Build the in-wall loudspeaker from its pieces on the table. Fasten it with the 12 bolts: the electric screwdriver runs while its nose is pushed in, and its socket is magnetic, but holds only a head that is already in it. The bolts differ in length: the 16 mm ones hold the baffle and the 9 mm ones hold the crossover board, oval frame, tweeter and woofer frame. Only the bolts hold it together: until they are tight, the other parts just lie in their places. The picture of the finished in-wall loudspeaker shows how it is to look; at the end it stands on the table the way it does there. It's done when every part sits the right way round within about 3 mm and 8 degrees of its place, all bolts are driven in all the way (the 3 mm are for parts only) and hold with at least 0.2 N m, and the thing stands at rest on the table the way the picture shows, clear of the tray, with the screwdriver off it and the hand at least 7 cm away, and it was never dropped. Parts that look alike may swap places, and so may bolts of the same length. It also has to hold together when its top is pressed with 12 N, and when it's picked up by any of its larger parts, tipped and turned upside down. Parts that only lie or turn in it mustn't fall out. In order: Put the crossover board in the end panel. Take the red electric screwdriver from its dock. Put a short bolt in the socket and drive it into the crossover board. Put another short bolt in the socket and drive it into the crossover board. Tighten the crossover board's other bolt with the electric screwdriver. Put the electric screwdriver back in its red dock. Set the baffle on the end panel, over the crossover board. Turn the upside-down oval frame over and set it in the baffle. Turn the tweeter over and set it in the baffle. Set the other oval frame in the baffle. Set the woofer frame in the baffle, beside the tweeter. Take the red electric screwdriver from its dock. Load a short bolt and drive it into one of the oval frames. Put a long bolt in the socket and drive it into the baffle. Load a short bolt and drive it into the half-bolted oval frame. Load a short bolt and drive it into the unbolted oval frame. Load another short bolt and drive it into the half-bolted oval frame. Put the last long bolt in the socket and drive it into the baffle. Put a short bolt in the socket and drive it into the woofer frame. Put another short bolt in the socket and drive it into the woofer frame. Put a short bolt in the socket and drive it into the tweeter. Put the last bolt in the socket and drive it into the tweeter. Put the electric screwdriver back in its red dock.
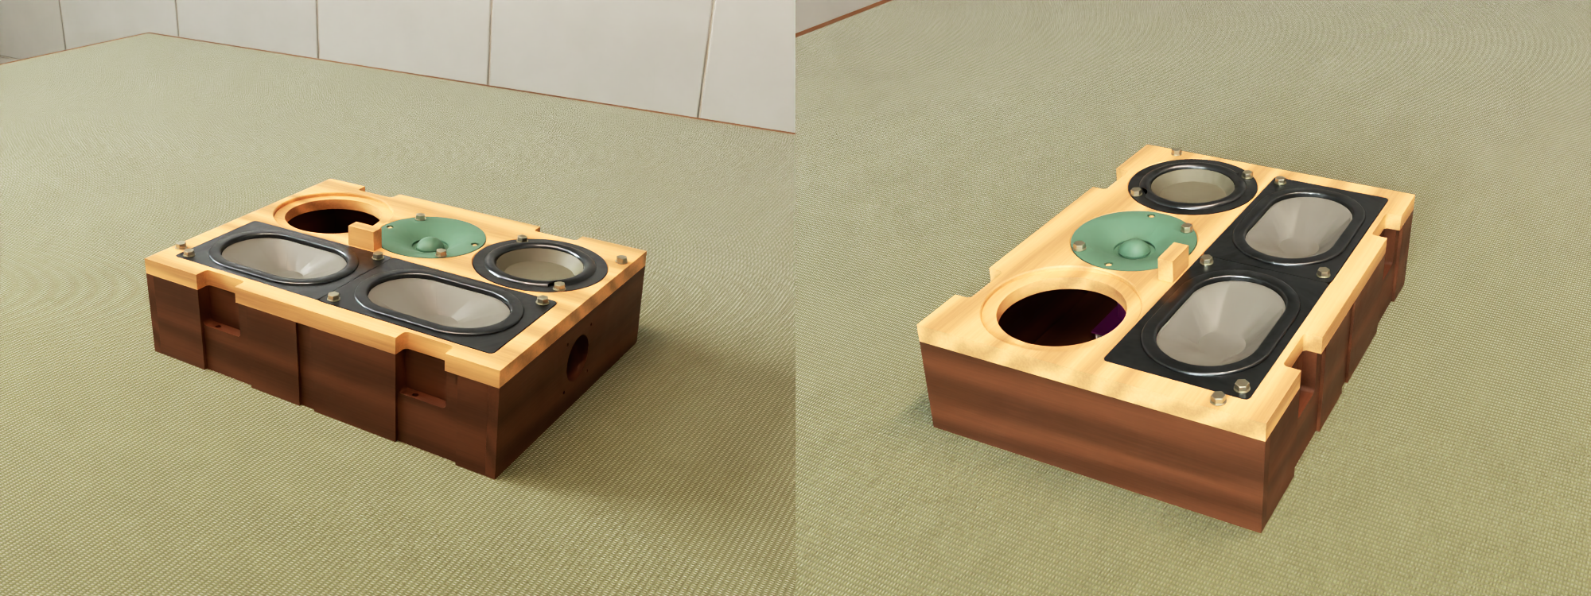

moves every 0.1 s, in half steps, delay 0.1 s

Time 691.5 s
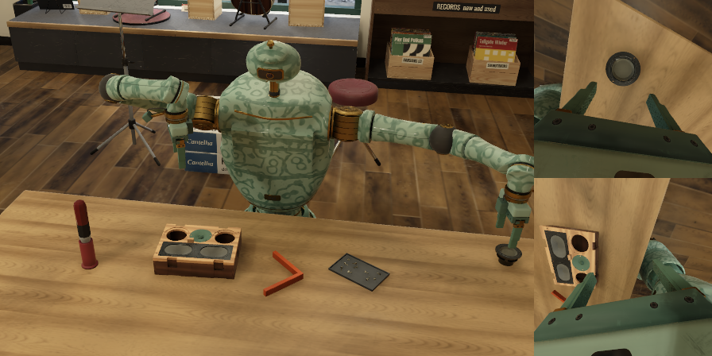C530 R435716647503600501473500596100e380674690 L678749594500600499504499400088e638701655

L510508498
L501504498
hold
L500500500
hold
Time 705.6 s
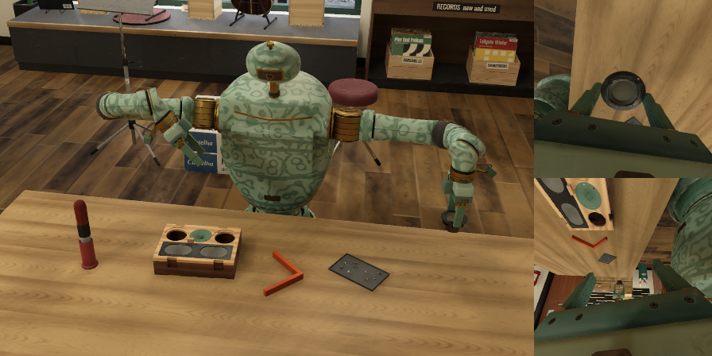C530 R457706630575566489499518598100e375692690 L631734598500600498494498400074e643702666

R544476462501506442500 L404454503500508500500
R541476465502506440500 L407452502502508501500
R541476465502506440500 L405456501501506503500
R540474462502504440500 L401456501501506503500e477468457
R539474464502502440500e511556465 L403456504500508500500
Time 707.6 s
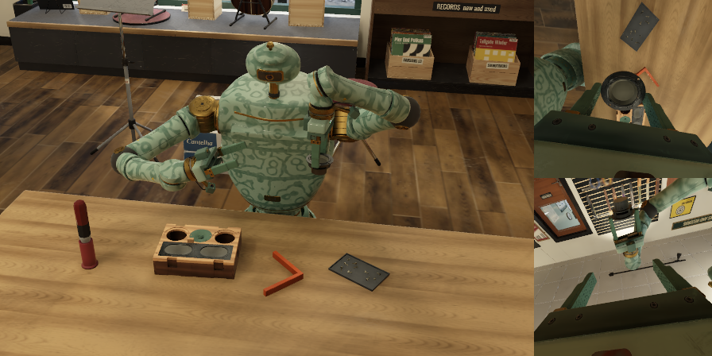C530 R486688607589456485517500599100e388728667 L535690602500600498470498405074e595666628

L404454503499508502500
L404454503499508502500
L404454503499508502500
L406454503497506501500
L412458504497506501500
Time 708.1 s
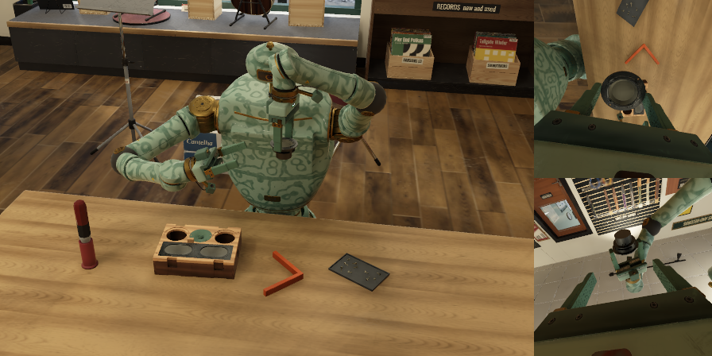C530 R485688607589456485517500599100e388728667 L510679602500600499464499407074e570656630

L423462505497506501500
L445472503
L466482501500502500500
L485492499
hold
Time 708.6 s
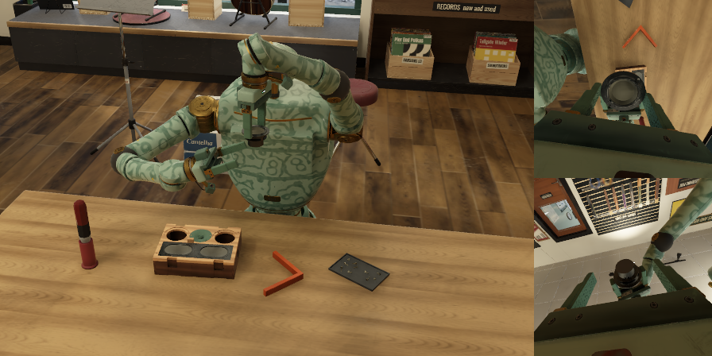C530 R485688607589456485517500599100e388728667 L493671603500600498460498408074e546651639

hold
hold
hold
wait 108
R499500502
R494502504
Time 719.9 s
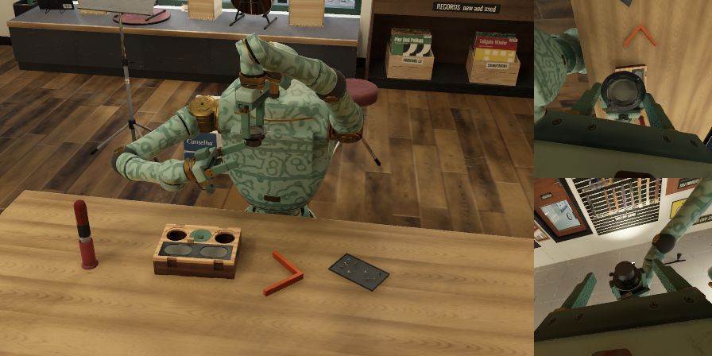C530 R485688607589456485517500599100e388728667 L492671603500600498460498408074e546651639

R482506504
R464512504500500504500
R448518500502500514500 L499502502
R430522496505498530500 L496512503
R417524491508498542500 L491530504
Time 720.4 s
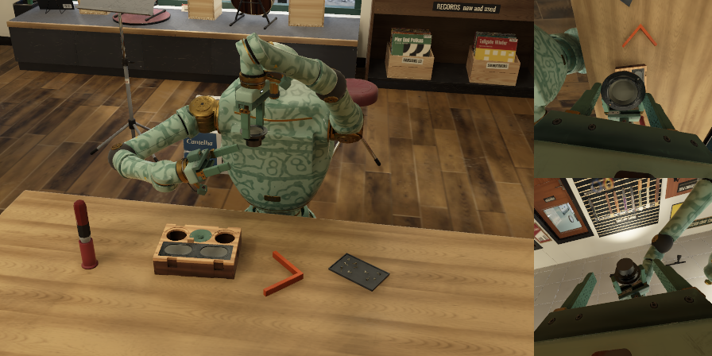C530 R479691607591460485517500599100e384725671 L492671603500600498460498408074e546651638

R407526484509500552500 L484554505500498500500
R404528482511500557464 L478572507
R401530483512500560500 L474586507501496503500
R402530486513500563500 L471592508
R400528485511500562500e505438494 L472596506502496501500
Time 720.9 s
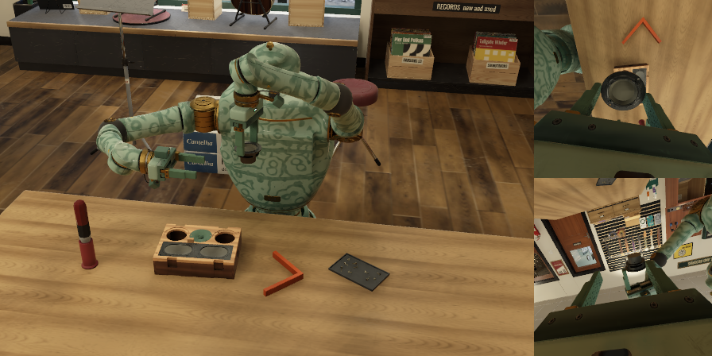C530 R455698604599505484516499599064e377707679 L488686604499600498462498408074e550660629

R396526483511500562500 L472596506e493574461
R395526482511500562500 L473596504500496500500
R393528481510500564500 L474598502
R392528483510500564500 L472596501500498500500
R390524486511500562500 L471592503502496501500
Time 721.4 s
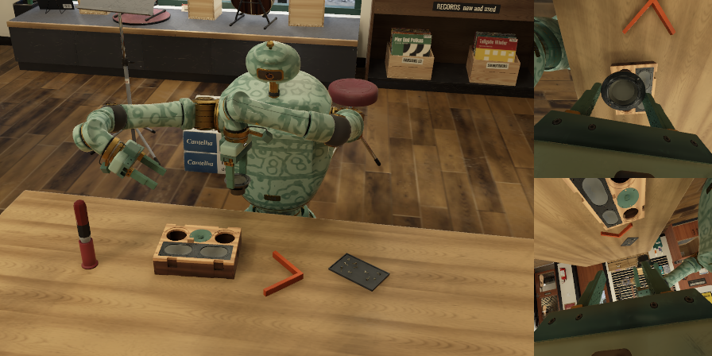C530 R427707599582556486518498598064e380692676 L480712604499600498465498406074e548679619

R386522486511500562500 L470592505
R383522483510500564500 L473590504500498500500
R381520482510500564500 L478580504500498500500
R384516485511500562500 L485562503
R394514488510500559500 L493544505
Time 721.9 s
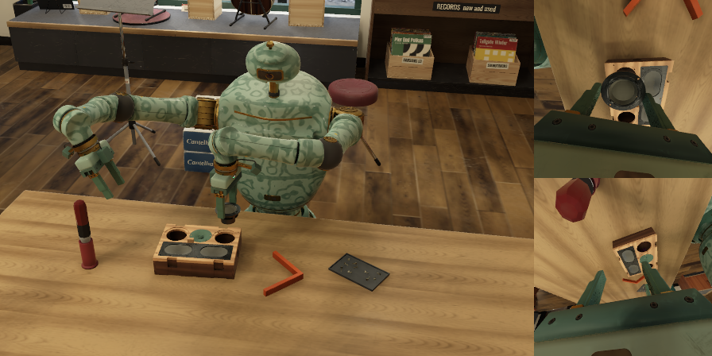C530 R396713595541591493521498598064e390680666 L473737605499600499467499406074e544695617

R410510487507500551500 L497526505
R438508489505498539500 L499512502
R463504492503498524500 L499506502
hold
hold
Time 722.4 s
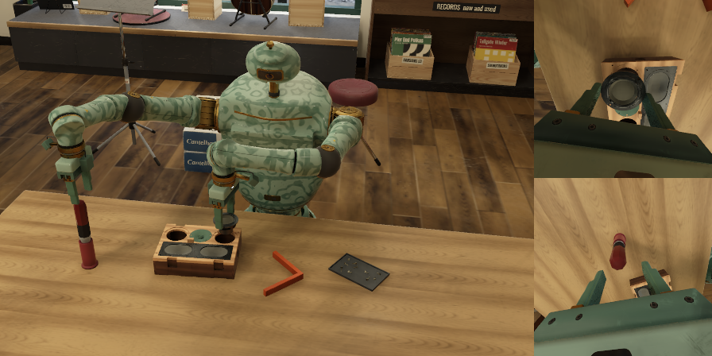C530 R375716593505600499522500598064e399677658 L472744605499600499467499405074e543700617

hold
hold
L502496501
hold
R500498500
hold
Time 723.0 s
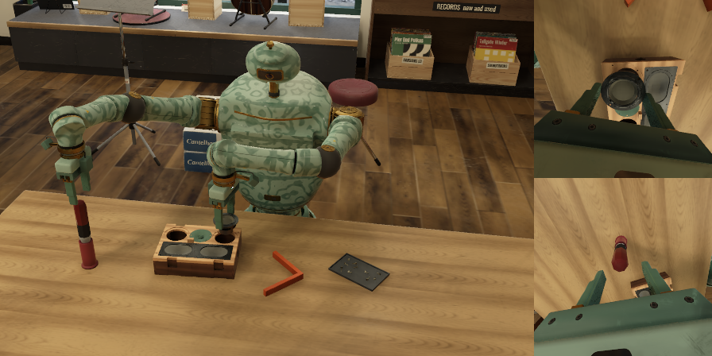C530 R375716593504600499522500598064e399677657 L472744605499600499467499405074e543700617

hold
hold
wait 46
L500498500495498502500
L497500496482498504500
L496510494477498506500
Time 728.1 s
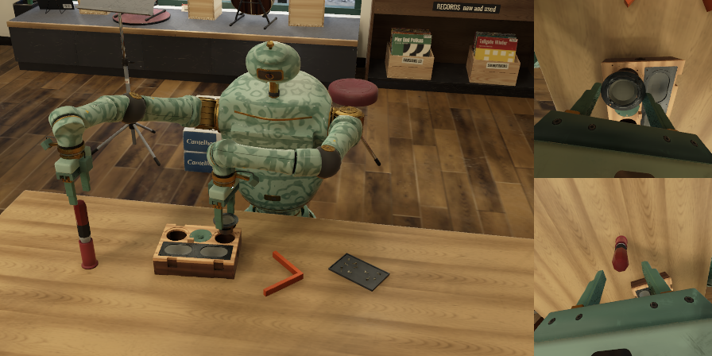C530 R374716593504600499521500598064e399677657 L472744605499600498468497405074e543700616

L496526495482498504500
L499536497490498502500
L500536500
L502526501
L502514501
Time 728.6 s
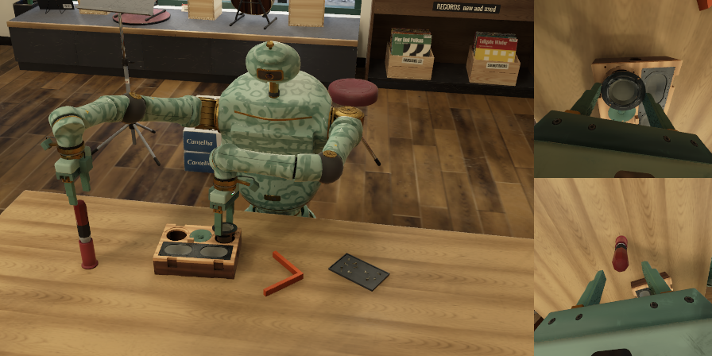C530 R374716592504600499521500598064e399677657 L471751604496599485469484406074e545704616

L502506501
L503504504
L502502505
L502500505
L502500505503500499500
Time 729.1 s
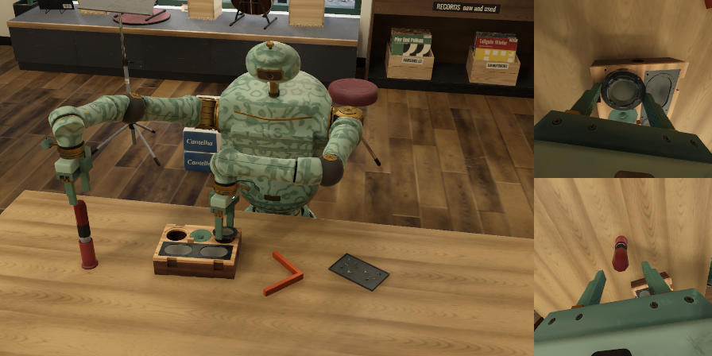C530 R374716593504600499521500598064e399677657 L471754604496599484470484406074e545706616

L500500504511500497500
L501502503516500495500
L499502502519500494500
L499502502516500495500
L499500502
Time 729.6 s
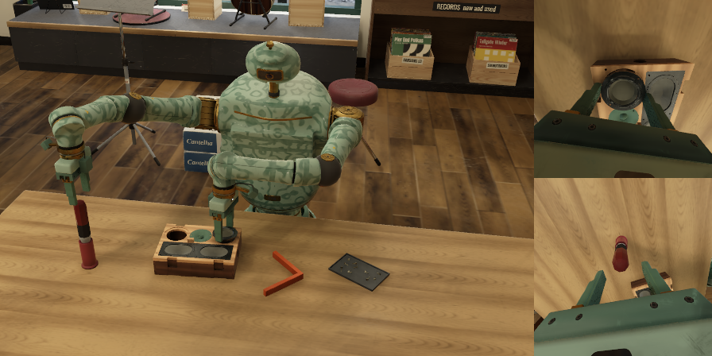C530 R374716592504600499521500598064e399677657 L471755604499600494469494405074e543706616

L499500502503500499500
hold
hold
hold
hold
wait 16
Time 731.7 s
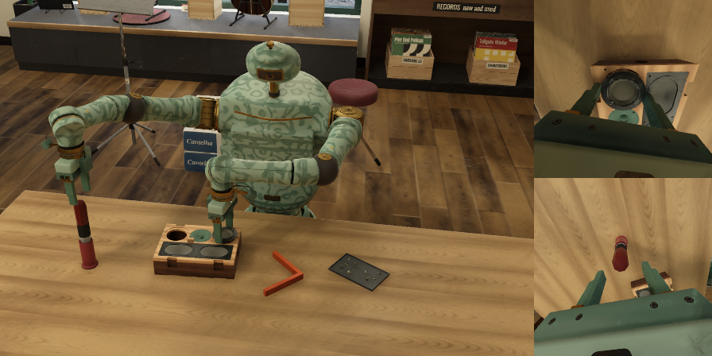C530 R375716593504600499521500598064e399677657 L471756604500600498469498405074e542706617

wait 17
L501500503
L501502503
L499504502
L499502502
L499502502
L499504502
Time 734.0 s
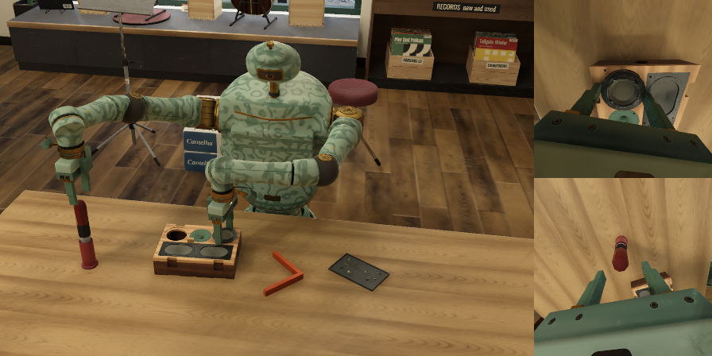C530 R375716593504600499521500598064e399677657 L471756604500600498469498405074e542707617

L499504502
L499502502
R501498503 L499502502
L499504502
L499498502
